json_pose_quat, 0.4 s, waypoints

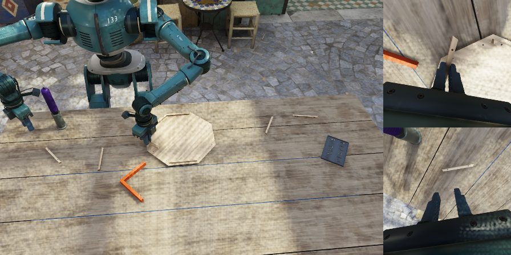R 439 -297 182, 0 0 -100, 70 72 0, 30. L 462 166 65, -1 -1 -100, -79 62 0, 8. Base. Camera 1292 279 1064, -66 6 -75, 9 100 0
{"right": {"position": [0.439, -0.297, 0.182], "rotation": [0.001, 0.376, 0.927, 0.000], "gripper": 0.030}, "left": {"position": [0.462, 0.166, 0.065], "rotation": [0.006, 0.439, -0.899, 0.001], "gripper": 0.008}, "base": [0.000, 0.000, 0.000]}

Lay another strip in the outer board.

{"right": {"rotation": [0.000, 0.376, 0.927, 0.000]}, "left": {"position": [0.509, 0.208, 0.053], "rotation": [0.003, 0.392, -0.920, 0.002], "gripper": 0.000}}
